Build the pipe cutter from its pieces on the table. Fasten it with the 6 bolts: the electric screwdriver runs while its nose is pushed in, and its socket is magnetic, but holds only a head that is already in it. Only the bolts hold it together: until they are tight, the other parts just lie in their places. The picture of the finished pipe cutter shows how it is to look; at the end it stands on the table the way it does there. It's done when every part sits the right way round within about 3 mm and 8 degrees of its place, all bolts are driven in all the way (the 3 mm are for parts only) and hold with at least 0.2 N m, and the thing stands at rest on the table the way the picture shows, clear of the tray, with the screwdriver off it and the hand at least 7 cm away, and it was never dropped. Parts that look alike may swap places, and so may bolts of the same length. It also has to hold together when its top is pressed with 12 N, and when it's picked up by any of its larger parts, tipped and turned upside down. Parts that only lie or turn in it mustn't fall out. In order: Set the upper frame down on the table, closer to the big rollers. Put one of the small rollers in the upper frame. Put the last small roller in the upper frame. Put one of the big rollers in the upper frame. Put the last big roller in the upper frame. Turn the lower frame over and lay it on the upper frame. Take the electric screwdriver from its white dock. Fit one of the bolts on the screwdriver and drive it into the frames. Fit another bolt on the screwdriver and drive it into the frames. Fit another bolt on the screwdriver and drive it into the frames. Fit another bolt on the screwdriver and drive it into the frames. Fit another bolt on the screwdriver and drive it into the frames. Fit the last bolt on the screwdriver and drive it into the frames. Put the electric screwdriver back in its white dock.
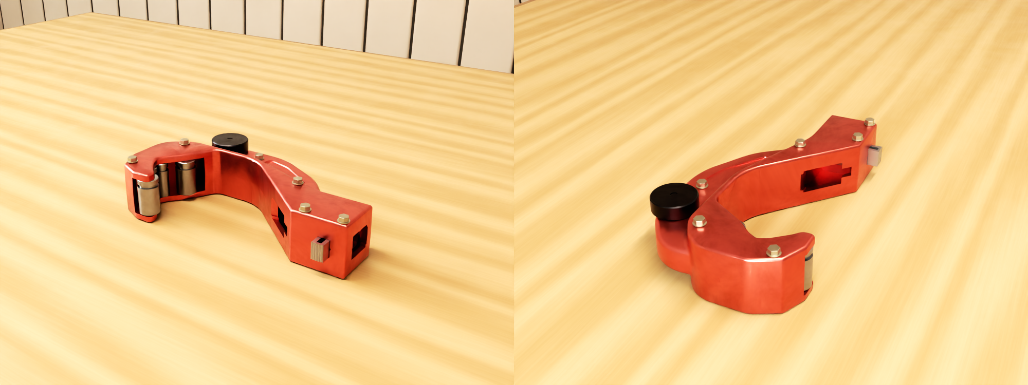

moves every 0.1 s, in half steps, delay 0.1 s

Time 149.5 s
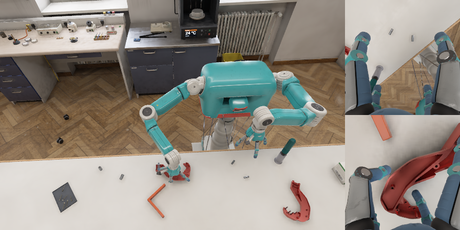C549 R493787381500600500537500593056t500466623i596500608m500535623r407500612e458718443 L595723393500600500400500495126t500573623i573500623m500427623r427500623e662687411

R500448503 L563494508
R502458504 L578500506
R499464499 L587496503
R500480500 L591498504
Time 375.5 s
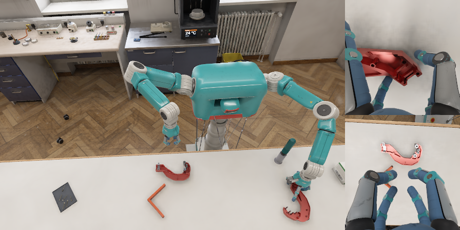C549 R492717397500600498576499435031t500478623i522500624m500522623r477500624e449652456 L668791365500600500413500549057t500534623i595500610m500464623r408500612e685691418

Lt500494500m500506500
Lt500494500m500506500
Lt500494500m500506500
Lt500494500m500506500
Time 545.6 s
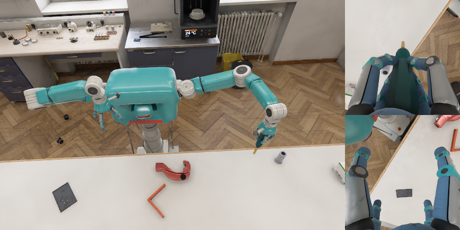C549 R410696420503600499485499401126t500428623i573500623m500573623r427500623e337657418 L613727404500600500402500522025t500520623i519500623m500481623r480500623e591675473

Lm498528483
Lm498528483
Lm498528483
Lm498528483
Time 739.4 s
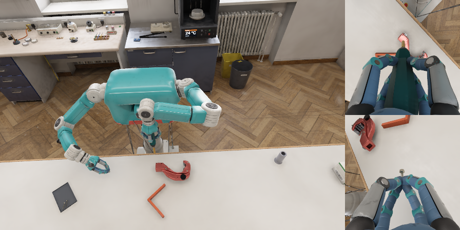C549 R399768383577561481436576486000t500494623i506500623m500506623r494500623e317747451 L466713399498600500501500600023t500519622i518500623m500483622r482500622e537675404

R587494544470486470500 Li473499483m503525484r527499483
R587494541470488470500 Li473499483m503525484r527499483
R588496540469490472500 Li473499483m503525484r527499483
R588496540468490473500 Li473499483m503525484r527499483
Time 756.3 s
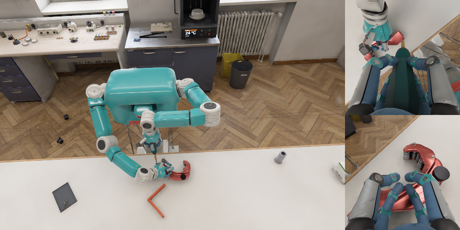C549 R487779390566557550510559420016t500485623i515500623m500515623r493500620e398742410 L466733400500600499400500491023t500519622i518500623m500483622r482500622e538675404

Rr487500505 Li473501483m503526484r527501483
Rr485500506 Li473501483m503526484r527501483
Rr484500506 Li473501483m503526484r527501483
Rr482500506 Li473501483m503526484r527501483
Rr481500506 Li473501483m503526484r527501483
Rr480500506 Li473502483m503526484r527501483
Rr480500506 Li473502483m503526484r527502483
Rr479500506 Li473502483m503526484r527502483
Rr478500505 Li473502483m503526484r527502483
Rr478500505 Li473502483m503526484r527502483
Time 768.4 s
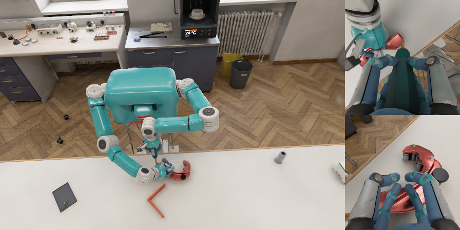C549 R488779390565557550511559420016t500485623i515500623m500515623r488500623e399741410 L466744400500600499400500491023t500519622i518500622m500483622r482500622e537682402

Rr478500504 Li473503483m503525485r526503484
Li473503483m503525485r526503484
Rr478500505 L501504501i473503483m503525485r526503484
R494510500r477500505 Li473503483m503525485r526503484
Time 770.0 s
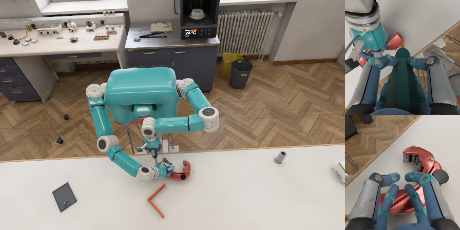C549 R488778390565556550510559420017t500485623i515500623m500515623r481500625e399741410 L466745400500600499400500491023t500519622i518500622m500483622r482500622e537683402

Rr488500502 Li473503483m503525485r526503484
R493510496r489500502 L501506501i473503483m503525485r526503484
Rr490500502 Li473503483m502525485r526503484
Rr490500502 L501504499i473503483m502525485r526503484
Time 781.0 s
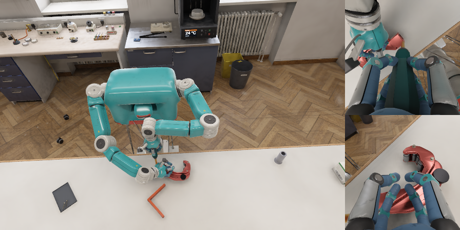C549 R488778390565556550510559420017t500485623i515500623m500515623r486500623e397737407 L466745400500600499400500491023t500519622i518500622m500482622r482500622e538693401

Lt500481489i474504484m502525485r526504484
Rr489500502 Li474504484m502525485r526504484
Li473504483m502525485r526504484
Lt500482490i473504484m502525485r526504485
Li473504484m502525485r526504485
Li474504484m502525485r526504484
Rr488500504 Li473504484m502525485r526504485
Li473504483m502525485r526504484
Li473504483m502525485r526504484
Li474504484m502525485r526504485
Rr488500503 Li474504484m502525485r526504485
Li473504484m502525485r526504485
Li473504483m502525485r526504484
Li473504483m502525485r526504484
Li474504484m502525485r526504485
Li474504484m502525485r526504485
Li473504484m502525485r526504485
Li473504483m502525485r526504484
Li473504483m502525485r526504484
Li474504484m502525485r526504485
Li474504484m502525485r526504484
Rr487500504 Li473504484m502525485r526504485
Li473504483m502525485r526504484
Li473504483m502525485r526504484
Li474504484m502525485r526504485
Rr488500503 Li474504484m502525485r526504484
Li473504484m502525485r526504485
Li473504483m502525485r526504484
Li473504483m502525485r526504484
Li474504484m502525485r526504485
Li474504484m502525485r526504484
Rr489500503 Li473504484m502525485r526504485
Li473504483m502525485r526504484
Li473504483m502525485r526504484
Li474504484m502525485r526504485
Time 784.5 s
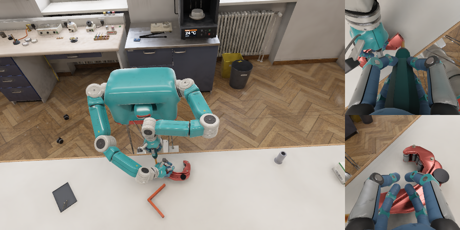C549 R488778390565556550510559420017t500485623i515500623m500515623r485500623e397737407 L466745400500600499400500491023t500519622i518500622m500482622r482500622e538693401

Li474504484m502525485r526504484
Rr489500502 Li473504484m502525485r526504485
Li473504483m502525485r526504484
Li473504483m502525485r526504484
Li474504484m502525485r526504485
Li474504484m502525485r526504484
Li473504484m502525485r526504485
Rr488500504 Li473504483m502525485r526504484
Li473504483m502525485r526504484
Rr487500504 Li474504484m502525485r526504485
Li474504484m502525485r526504484
Li473504484m502525485r526504485
Li473504483m502525485r526504484
Li473504484m502525485r526504485
Li474504484m502525485r526504485
Li474504484m502525485r526504485
Li473504483m502525485r526504484
Li473504483m502525485r526504484
Li473504484m502525485r526504485
Li474504484m502525485r526504484
Li474504484m502525485r526504485
Li473504484m502525485r526504485
Li473504483m502525485r526504484
Li473504483m502525485r526504484
Li474504484m502525485r526504485
Li474504484m502525485r526504484
Li473504484m502525485r526504485
Li473504483m502525485r526504484
Li473504484m502525485r526504485
Li474504484m502525485r526504484
Li474504484m502525485r526504485
Li473504484m502525485r526504485
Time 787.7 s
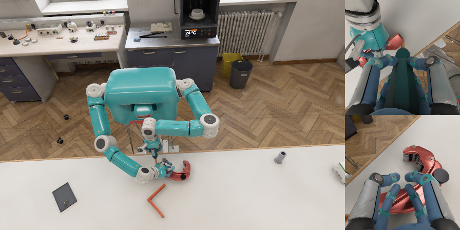C549 R488778390565556550510559420017t500485623i515500623m500515623r486500623e397737407 L466745400500600499400500491023t500519622i518500622m500482622r482500622e538693401

Li473504483m502525485r526504484
Li473504483m502525485r526504484
Li474504484m502525485r526504484
Li474504484m502525485r526504484
L500498500i473504484m502525485r526504485
L500490500i473504483m502525485r526504484
L500482500t500481489i473504483m502525485r526504484
L500478500i473504483m502525485r526504484
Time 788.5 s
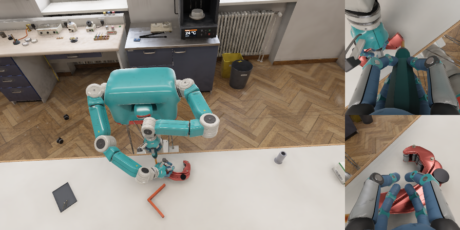C549 R488778390565556550510559420017t500485623i515500623m500515623r486500623e397737407 L466744400500600500400500491023t500519622i518500622m500482622r481500622e538693401

L500462500i473504483m502525484r526504484
L499452501i473504483m502525484r526504484
R494500497 L499444501i473504483m502525484r526504484
R494488497 L499434501i473504483m502525484r526504484
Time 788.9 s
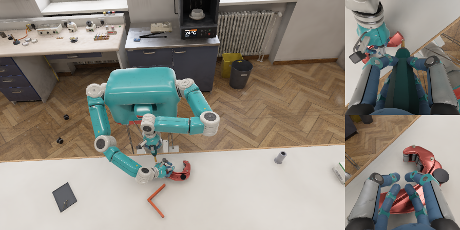C549 R488778390565556550510559420017t500485623i515500623m500515623r485500623e397737407 L466737400500600500400500491023t500519622i518500622m500482622r481500622e538689401

R494470497r489500503 L501426501i473504483m502525484r526504484
R490452499500500500500i501500500m500501500 L507424501i473504483m502525484r526504484
R479452497508508510500r505500498 L517428505i473504483m502525484r526504484
R463470490521524524500t500499500r509500497 L530436506499500499500i473504483m502525484r526504484
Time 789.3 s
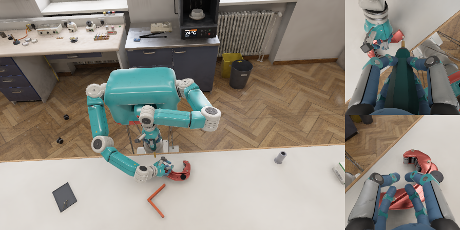C549 R486771389565557550509560420017t500485623i515500623m500515623r474500626e394735405 L467722400500600500400500491023t500519622i518500622m500482622r481500622e538681402

R451486485531534534500i501500500m500501500 L536450505i473504484m502525485r526504484
R444494484531536537500 L530466506497500500500i473504484m502525485r526504484e529476518
R440498483531538537500t500498500i502500500m500502500r501500499 L520480505i473504483m502525484r526504484
R437498483531540537500t500499500i501500500m500501500r501500499 Li473504483m502525484r526504484
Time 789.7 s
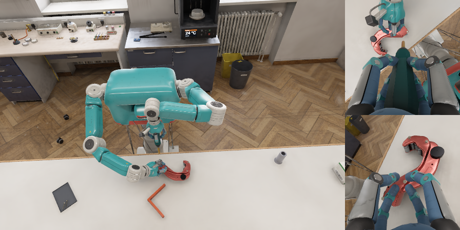C549 R475769386562563547474573437019t500484623i516500623m500516623r483500624e384732402 L473713400500600498400500491023t500519622i518500623m500482622r482500622e543675406

R437498483531542537500t500498500i502500500m500502500r499500500 L501494501i473504483m502525484r526504484
R438500482531542537500t500499500i501500500m500501500 Li473504483m502525484r526504484
R440502483530544535500t500498500i502500500m500502500r498500500 Li473504483m502525484r526504484
R440502483527544536500t500499500i501500500m500501500r499500500 Li473504483m502525484r526504484
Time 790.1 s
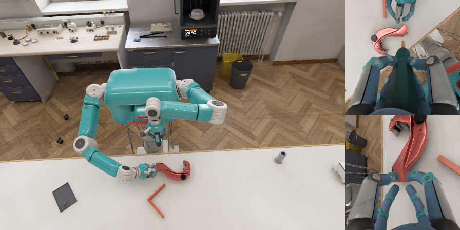C549 R462770381558569543438572469022t500482623i517500623m500518623r482500623e373729400 L474713400500600498400500491023t500519622i518500623m500482622r482500622e544675407

R441502482527544536500t500498500i502500500m500502500r498500500 Li473504483m502525484r526504484
R441500482527546536500t500499500i501500500m500501500r499500500 Li473504483m502525484r526504484
R440500483527546533500t500498500i503500500m500502500r498500500 Li473504483m502525484r526504484
R438502482526548531500t500499500i501500500m500501500r499500500 Li473504483m502525484r526504484
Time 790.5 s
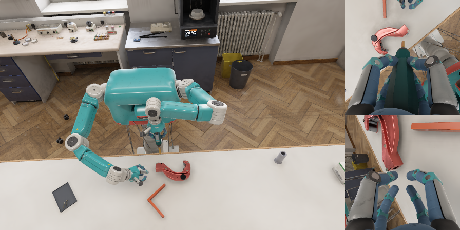C549 R449770377553575539417555508025t500480623i519500623m500519623r481500623e364725400 L474713400500600498400500491023t500519622i518500623m500482622r482500622e544675407

R440502480524548533500t500498500i503500500m500503500r497500500 Li473504483m502525485r526504484
R440502480524548533500t500499500i501500500m500501500r499500500 Li473504483m502525485r526504484
R440502480523550531500t500498500i502500500m500503500r497500500 Li473504483m502525484r526504484
R438502482521552530500t500499500i501500500m500501500r499500500 Li473504483m502525484r526504484
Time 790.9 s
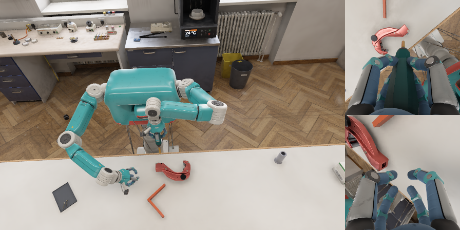C549 R435772372548581534417530547029t500479623i521500623m500521623r479500623e356720400 L474713400500600498400500491023t500519622i518500623m500482622r482500622e544675407

R437502483521552530500t500498500i502500500m500502500r498500500 Li473504483m502525485r526504484
R438502482521552530500t500499500i501500500m500501500r499500500 Li473504483m502525485r526504484
R441502482520552529500t500498500i503500500m500502500r498500500 Li473504483m502525485r526504484
R443502483518554527500t500499500i501500500m500501500r499500500 Li473504483m502525485r526504484
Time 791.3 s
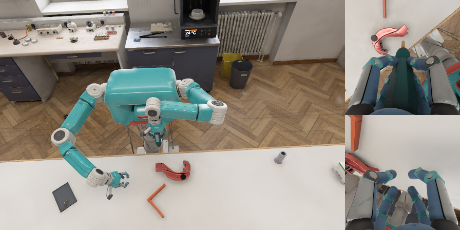C549 R422773368542586530439503579033t500477623i523500623m500523623r477500623e349715402 L474713400500600498400500491023t500519622i518500623m500482622r482500622e544675407

R440502483515554528500t500498500i503500500m500503500r498500500 Li473504483m502525485r526504484
R438500482515554528500t500499500i501500500m500501500r499500500 Li473504483m502525485r526504484
R437498480517556526500t500498500i502500500m500503500r497500500 Li473504483m502525485r526504484
R437498480515556525500t500499500i501500500m500501500r499500500 Lt500482490i473504483m502525485r526504484
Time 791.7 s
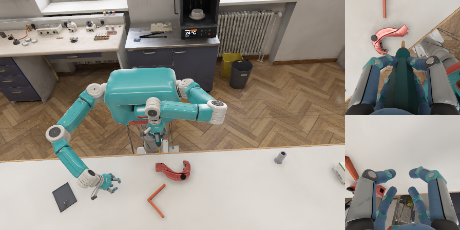C549 R408774363535590525477483596036t500475623i525500623m500525623r476500623e343711403 L474713401500600498400500491023t500519622i518500623m500482622r482500622e544675407

R438500482513556525500t500498500i502500500m500502500r497500500 Li473504483m502525485r526504484
R438502482511558524500t500499500i501500500m500501500r499500500 Li473504483m502525484r526504484
R440502483512558522500t500498500i502500500m500502500r498500500 Li473504483m502525484r526504484
R441502484512558522500t500500499i501500500m500501500r499500500 Li473504483m502525485r526504484
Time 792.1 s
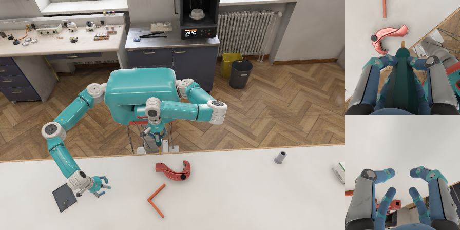C549 R394775359529594520523473594040t500473623i526500623m500526623r474500623e338707405 L474713401500600498400500491023t500519622i518500623m500482622r482500622e544675407

R443500483510558522500t500498500i503500500m500502500r498500500 Li473504483m502525485r526504484
R441500482508560521500t500499500i501500500m500501500r499500500 Li473504483m502525485r526504484
R440500480507560520500t500497501i503500500m500503500r498500500 Li473504483m502525485r526504484
R440500483507560520500t500499500i501500500m500501500r499500500 Li473504483m502525485r526504484
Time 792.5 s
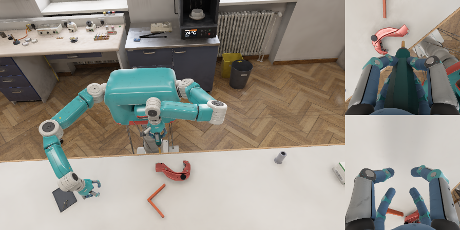C549 R381776354522596516565474571043t500472623i528500623m500528623r472500623e336704407 L474713400500600498400500491023t500519622i518500623m500482622r482500622e544675407

R441500482505560518500t500498500i502500500m500503500r497500500 Li473504483m502525485r526504485
R441502482504560517500t500500499i500500499m500500499r499500500 Li473504483m502525485r526504485
R441502482504560517500t500498500i502500500m500502500r497500500 Li473504483m502525485r526504484
R440500483504560517500t500499500i501500500m500501500r499500500 Li473504483m502525485r526504484
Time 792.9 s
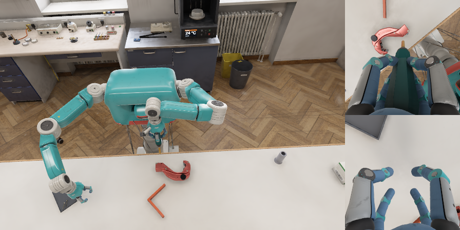C549 R368777350515598511592482534046t500470623i529500623m500530623r470500623e333702408 L474713400500600498400500491023t500519622i518500623m500482622r481500622e544675407

R440498483501562517500t500497500i503500500m500503500r498500500 Li473504483m502525485r526504484
R441498482499562516500t500499500i501500500m500501500r500500499 Li473504483m502525485r526504484
R441500482498562514500t500497500i503500500m500503500r498500500 Li473504483m502525485r526504484
R440502483498562511500t500499500i501500500m500501500r499500500 Li473504483m502525485r526504484
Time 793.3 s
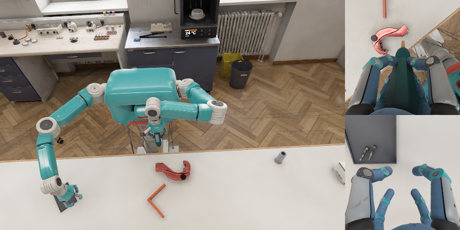C549 R355777346507599507599494488050t500468623i531500623m500532623r469500623e332701409 L474713401500600498400500491023t500519622i518500623m500482622r481500622e544675407

R438504485498562511500t500498500i503500500m500503500r497500500 Li473504483m502525485r526504484
R440504483496560510500i501500500m500501500r499500500 Li473504483m502525485r526504484
R448502485495552509500t500498500i502500500m500502500r498500500 Li473504483m502525485r526504484
R458500489496542507500 Li473504483m502525485r526504484
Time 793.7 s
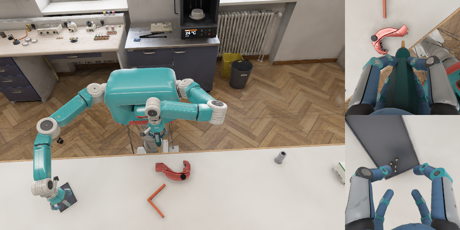C549 R341778342501600503584500446054t500466623i533500623m500534623r467500623e332702409 L474713400500600498400500491023t500519622i518500623m500482622r481500622e544675407

R476498494497526506500 Li473504483m502525485r526504484
R491498498r499500500 Li473504483m502525485r526504484
R499496501 Li473504483m502525485r526504484
R500496503 Li473504483m502525485r526504484
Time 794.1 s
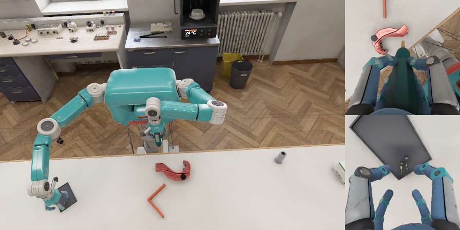C549 R337779340499600501574502433056t500465623i534500623m500535623r466500623e333702409 L474713400500600498400500491023t500519622i518500623m500482622r481500622e544675407

Li473504483m502525485r526504484
Li473504483m502525485r526504484
Li473504483m502525485r526504484
Li473504483m502525485r526504484
Li473504483m502525484r526504484
Li473504483m502525484r526504484
Li473504483m502525485r526504484
Li473504483m502525485r526504484
Li473504483m502525485r526504484
Li473504483m502525485r526504484
Li473504483m502525485r526504484
Li473504483m502525485r526504484
Li473504483m502525485r526504484
Li473504483m502525485r526504484
Li473504483m502525484r526504484
Li473504483m502525484r526504484
Li473504483m502525485r526504484
Li473504483m502525485r526504484
Li473504483m502525485r526504484
Li473504483m502525484r526504484
Li473504483m502525484r526504484
Li473504483m502525485r526504484
R499500504t500505500i495500500m500495500r505500500 Li473504483m502525485r526504484
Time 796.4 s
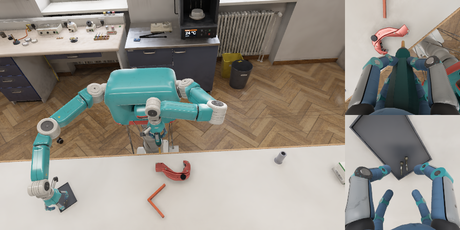C549 R337779340498600501574502433056t500465623i534500623m500535623r466500623e333702409 L474713400500600498400500491023t500519622i518500623m500482622r481500622e544675407

R498508509 Li473504483m502525485r526504484
R496516513499500499500t500511500i489500500m500489500r511500500 Li473504483m502525484r526504484
R497520516t500512500i488500500m500488500r512500500 Li473504483m502525484r526504484
R498520517t500512500i488500500m500488500r512500500 Li473504483m502525485r526504484
